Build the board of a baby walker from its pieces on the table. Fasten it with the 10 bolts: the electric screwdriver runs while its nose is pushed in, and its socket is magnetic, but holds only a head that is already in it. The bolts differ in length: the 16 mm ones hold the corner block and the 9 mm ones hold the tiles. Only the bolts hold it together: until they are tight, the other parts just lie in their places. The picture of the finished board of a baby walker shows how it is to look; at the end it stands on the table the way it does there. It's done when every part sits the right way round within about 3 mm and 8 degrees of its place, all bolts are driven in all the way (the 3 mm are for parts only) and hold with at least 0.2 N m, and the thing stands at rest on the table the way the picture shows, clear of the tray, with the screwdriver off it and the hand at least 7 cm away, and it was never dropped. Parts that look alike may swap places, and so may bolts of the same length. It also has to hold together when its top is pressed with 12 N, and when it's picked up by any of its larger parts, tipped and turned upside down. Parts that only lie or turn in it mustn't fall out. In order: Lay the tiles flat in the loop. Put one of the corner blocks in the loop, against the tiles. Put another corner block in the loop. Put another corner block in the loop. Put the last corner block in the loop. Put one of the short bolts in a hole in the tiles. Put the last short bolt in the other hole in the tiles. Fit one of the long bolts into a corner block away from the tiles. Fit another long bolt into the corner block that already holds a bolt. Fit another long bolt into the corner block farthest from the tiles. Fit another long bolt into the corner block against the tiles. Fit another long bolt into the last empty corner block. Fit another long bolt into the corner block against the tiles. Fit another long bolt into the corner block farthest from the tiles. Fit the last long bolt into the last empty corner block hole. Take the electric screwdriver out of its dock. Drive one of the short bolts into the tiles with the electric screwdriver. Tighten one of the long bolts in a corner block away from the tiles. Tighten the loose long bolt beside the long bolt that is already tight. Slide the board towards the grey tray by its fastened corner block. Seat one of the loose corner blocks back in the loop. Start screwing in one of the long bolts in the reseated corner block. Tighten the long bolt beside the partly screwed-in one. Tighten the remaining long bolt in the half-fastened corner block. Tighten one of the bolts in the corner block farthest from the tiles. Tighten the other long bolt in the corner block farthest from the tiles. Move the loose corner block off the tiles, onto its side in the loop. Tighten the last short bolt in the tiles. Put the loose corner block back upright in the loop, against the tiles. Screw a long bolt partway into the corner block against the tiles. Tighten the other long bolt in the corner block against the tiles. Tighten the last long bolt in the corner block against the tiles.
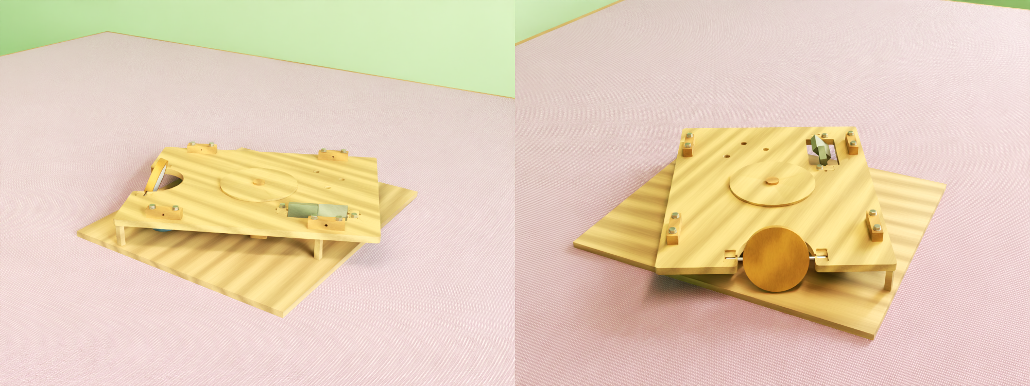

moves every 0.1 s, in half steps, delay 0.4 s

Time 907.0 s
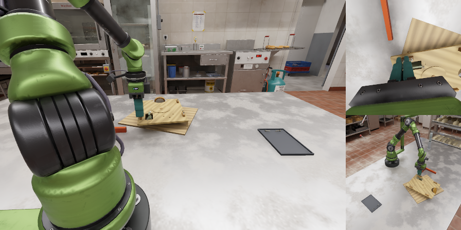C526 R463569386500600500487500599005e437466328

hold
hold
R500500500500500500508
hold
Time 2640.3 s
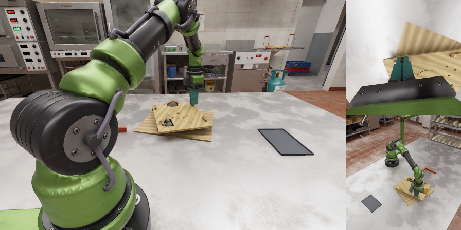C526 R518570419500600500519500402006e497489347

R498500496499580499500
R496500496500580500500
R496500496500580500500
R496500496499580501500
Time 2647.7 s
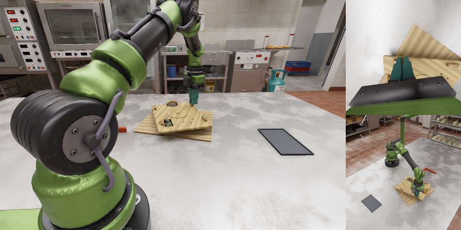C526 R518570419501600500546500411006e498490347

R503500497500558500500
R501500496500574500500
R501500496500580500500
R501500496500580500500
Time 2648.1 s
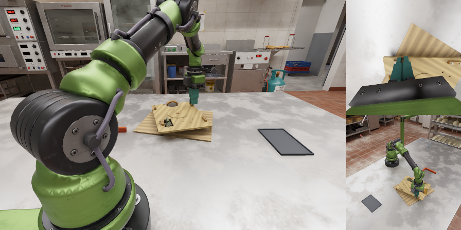C526 R518570419500600500537500407006e498489347

R500500497499580499500
R500500497500580500500
R499500499500580500500
R499500499500580500500
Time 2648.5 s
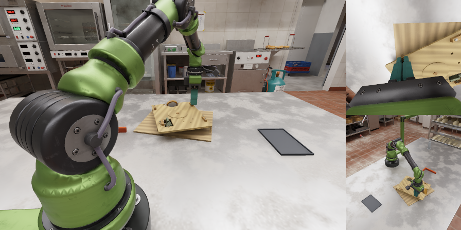C526 R518570418500600500492500400006e496488348

R499502499501580499500
R499502499501580499500
R499502499500580500500
R499502501500580500500
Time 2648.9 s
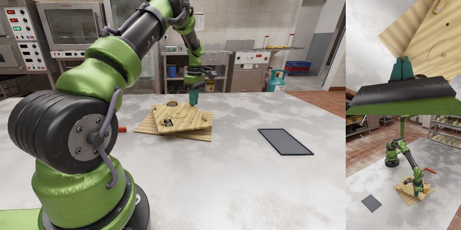C526 R518570417500600499432499427006e493487348

R499502501501580499500
R499502501501580499500
R499502501501580499500
R499500501501580499500
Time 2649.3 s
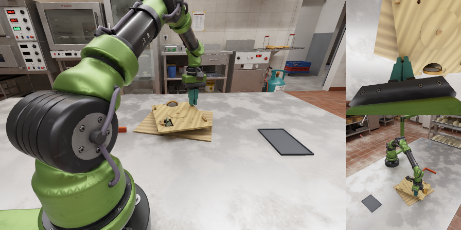C526 R517570417500600499403500477006e490486349

R499500504501580499500
R500500503500580500500
R502500504500580500500
R502500504501580499500
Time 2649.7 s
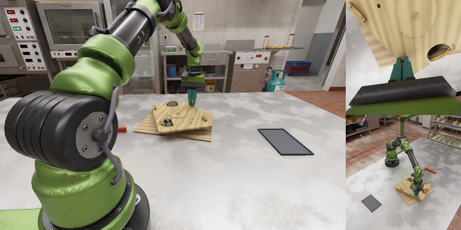C526 R516570417500600500406500535006e486486350

R502500504501580499500
R502500504501580499500
R502500504500580500500
R502498504500576500500
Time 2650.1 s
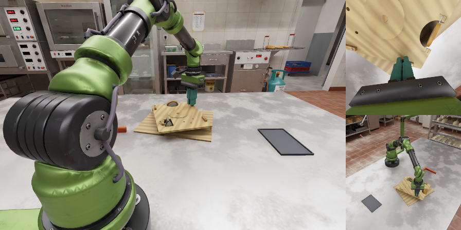C526 R515570417500600500442500581006e483487352

R500498503501560499500
R501498501501542499514
R499498501500522500505
hold
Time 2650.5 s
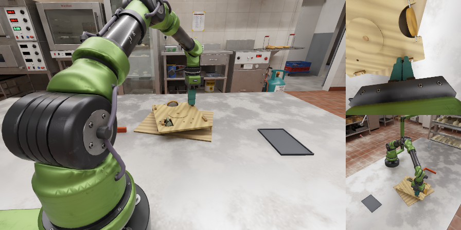C526 R515570418500600500496500600006e479488354

hold
R500502500500494500497
R499502499500480500497
R500502497500462500500
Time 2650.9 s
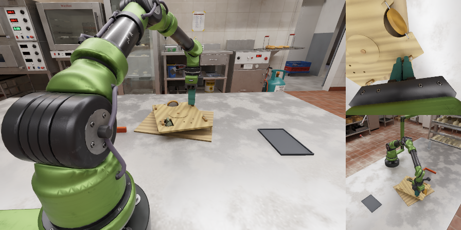C526 R515570419501600500523499597015e477489355

R500502497500440500500
R501500496499426499500
R501500496500420500497
R501502496500420500500
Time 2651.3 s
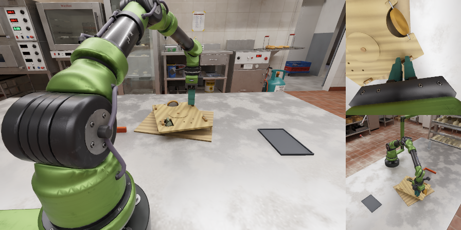C526 R515570418500600501513499599011e478488355

R501502496500420500500
R503500497499420499497
R504498496499420499500
R503498497499420501500
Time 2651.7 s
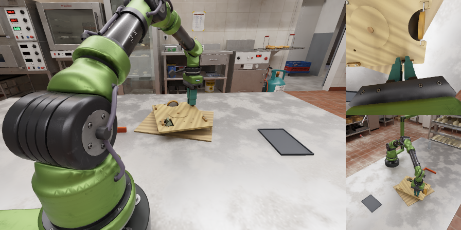C526 R516571418500600501460499592012e480487353

R504498498499420501500
R503500500500420500500
R503500500500420500500
R506500500500422500500
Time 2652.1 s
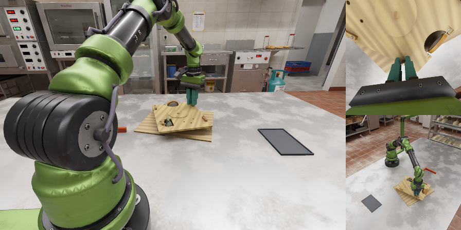C526 R516571417501600500416500554014e484486351

R504500501500422500500
R504500501499420499500
R503500503499420499500
R504500501500420500500
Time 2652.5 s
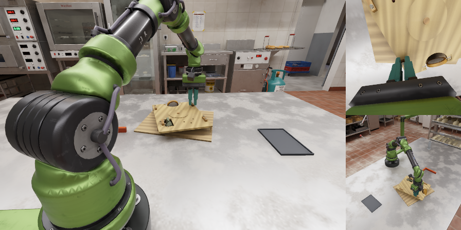C526 R517570417500600500400500498012e488486350

R503500503500420500500
R503500503500420500500
R502500504500420500500
R502500504500420500500
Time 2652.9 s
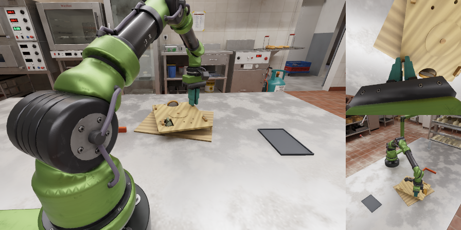C526 R518570417501600500418500443012e491487349

R502500504500420500500
R502498504500420500500
R502498504500420500500
R497500503500424500500
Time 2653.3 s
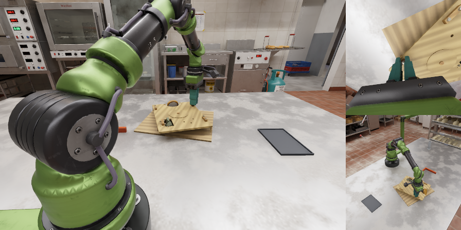C526 R518570418501600500464500407012e494488348

R497500503500440500500
R499500501500458500500
R499500501500480500500
hold
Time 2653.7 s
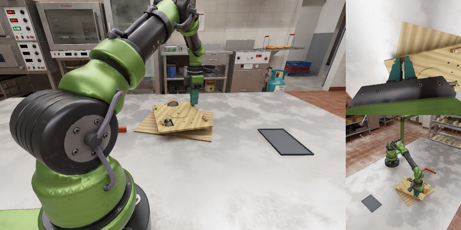C526 R518570419500600500522500402012e496489348

R500500500
R500500500500500500500
hold
hold
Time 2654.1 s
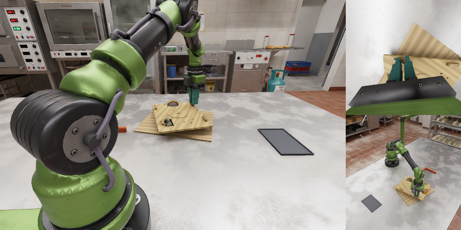C526 R518570419500600500546500411012e497489347

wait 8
R503500500
R503500500500500500497
R503500500500500500508
R500500500
hold
R500500500500500500497
hold
hold
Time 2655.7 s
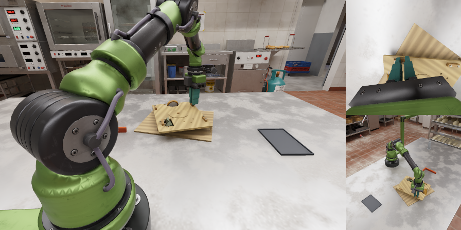C526 R518570419500600500546500411012e498490347

R500500500500500500508
hold
R500500500500500500497
R500500500500502500500
R500500500500516500500
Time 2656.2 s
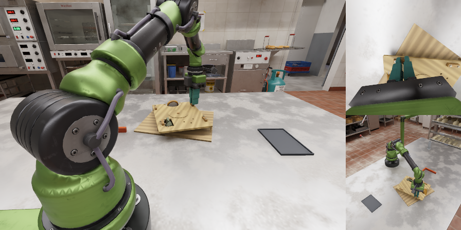C526 R518570419500600500546500411007e498490347

R501500499500534500497
R501500499500554500500e499498499
R501500496500572500500
R501500496500580500500
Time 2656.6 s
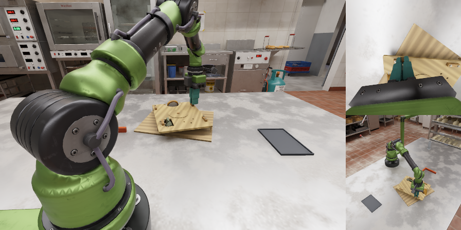C526 R518570419500600500544500410007e498490347

R500500497500580500500
R498500496500580500500
R498502496500580500500
R498502496500580500500
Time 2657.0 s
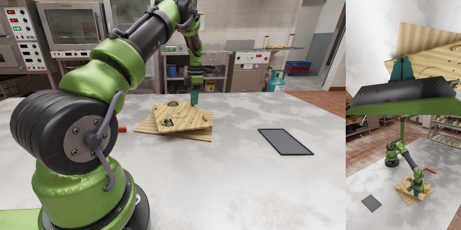C526 R518570418500600500502500400006e497489347

R496502496500580500500
R496502496500580500500
R496502496500580500500
R494502497499580501500
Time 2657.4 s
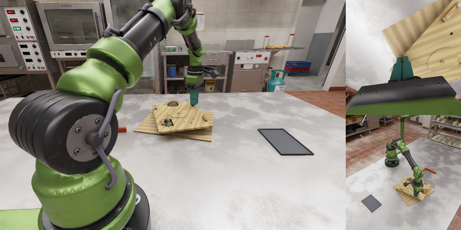C526 R518570418500600500446500416006e494488348

R496502499499580501500
R493502499500580500500
R493502499500580500500
R494502500501580501500
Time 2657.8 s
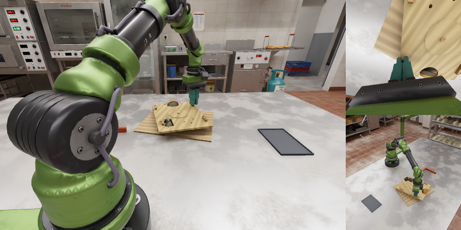C526 R518570417501600500408501460006e491486349

R496502502500580503500
R496502502499578501500
R496502502500578500500
R494502503500580500500
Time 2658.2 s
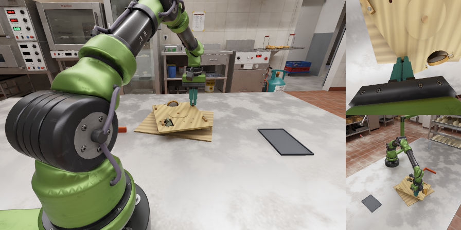C526 R517570417501600500402501518006e487486350

R496502504500580500500
R496502504501580501500
R496502504501580501500
R497502506500580500500
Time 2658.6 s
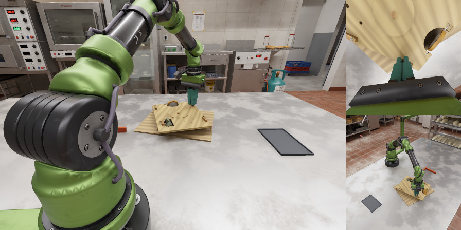C526 R516570417501600500428500569006e484486351

R499502504500578500500
R499502504501564501500
R500502503501546501505
R500502503500524500500
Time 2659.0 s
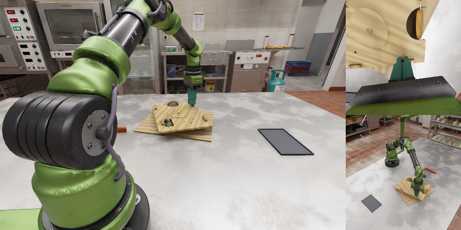C526 R516570418500600500479500598006e481487353

hold
hold
hold
hold
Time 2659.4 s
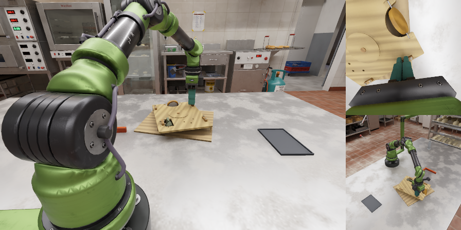C526 R516570418500600500521500598006e478489355

R501498499501496499500
R501498499501484499500
R500500497500466500500
R501500496500444500500
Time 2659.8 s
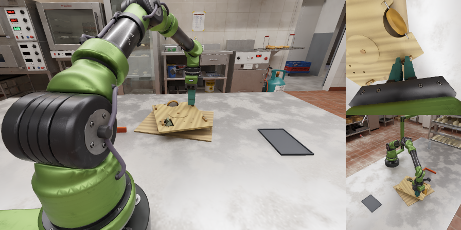C526 R516571419500600500522500597011e478489355

R500500497500428500500
R503500497500422500500
R501500496499420501500
R501500496500420500500
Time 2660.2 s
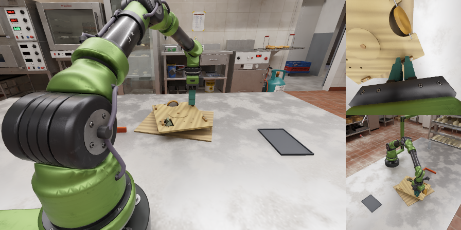C526 R516571418501600500505500600011e479488354

R500500497500420500500
R503500497499420499500
R506498497499420499500
R506498497500420500500
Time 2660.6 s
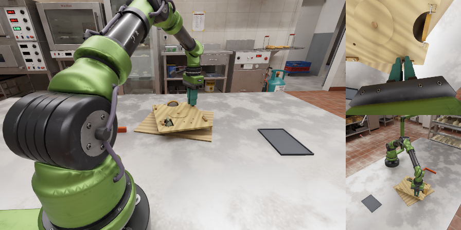C526 R516571418500600500449500586011e482487353

R504498498500420500500
R503500500500420500500
R503500500500422500500
R503500500500422500500
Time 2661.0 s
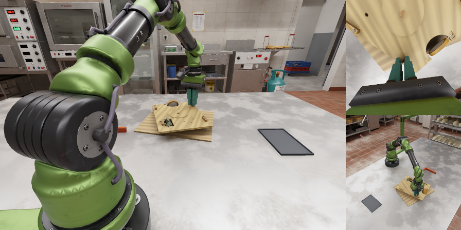C526 R517571417501600500410501543011e485486351

R504500501499420499500
R504500501499420499500
R504500501500420500500
R503500503500420500500
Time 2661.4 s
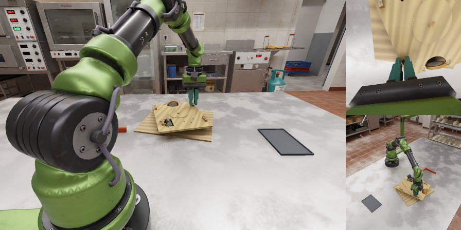C526 R517570417500600500400500494011e489486349

R503500503500420500500
R502500504500420500500
R502500504499420499500
R500500503499420499500
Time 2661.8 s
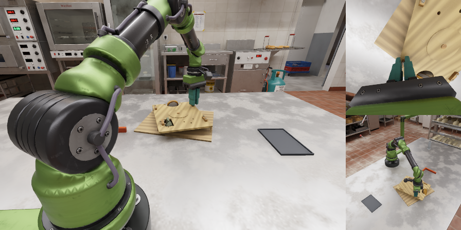C526 R518570417500600500425500433011e492486348

R502500504500420500500
R502498504500420500500
R499498504500422500500
R499500504500436500500
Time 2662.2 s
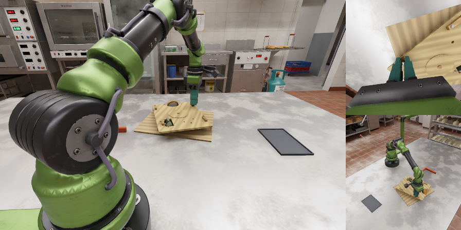C526 R518570418501600500475500403011e495488348

R500502503500454500500
R499502501500476500500
hold
hold
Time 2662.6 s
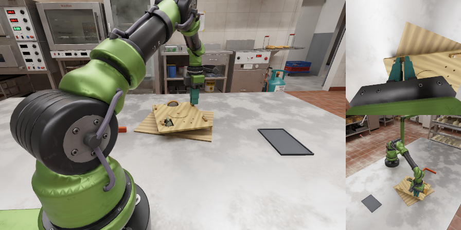C526 R518570419501600500532500405011e497489347

hold
hold
hold
hold
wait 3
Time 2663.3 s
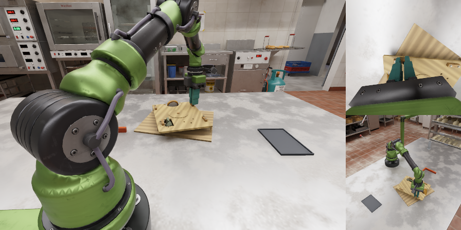C526 R518570419501600500546500411011e498490347

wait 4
R500500500500500500497
R500500500500500500508
hold
hold
hold
R500500500500500500497
hold
hold
R500500500500500500508
R500500500500500500497
R500500500500506500500
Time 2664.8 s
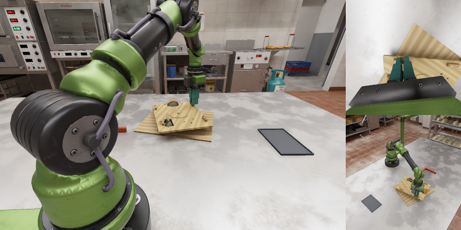C526 R518570419501600500546500411009e498490347

R500500500500520500500
R500500500500540500500
R501500499500560500500
R500502497500574500500
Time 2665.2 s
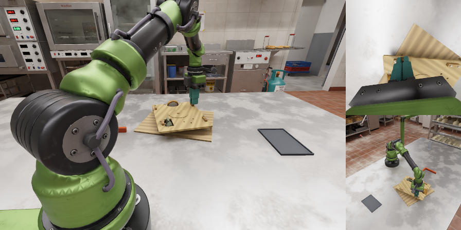C526 R518570419501600500545500411006e498490347

R500502497500580500508
R500502494500580500500e496496499
R500500494500580500500
R498500496500580500500
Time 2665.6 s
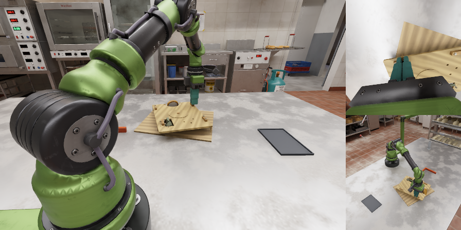C526 R518570419501600500513500401006e497489348

R498500496500580500500
R497502497500580500500
R497502497500580500500
R496502499500580500500
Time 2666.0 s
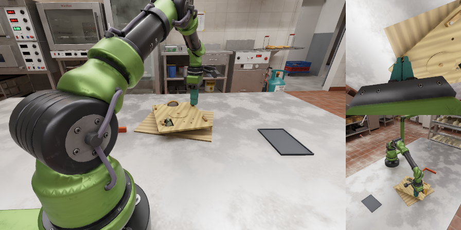C526 R518570418500600500455500411006e495488348

R494500497500580500500
R494500497500580500500
R496500499501580501500
R496502499500580503500
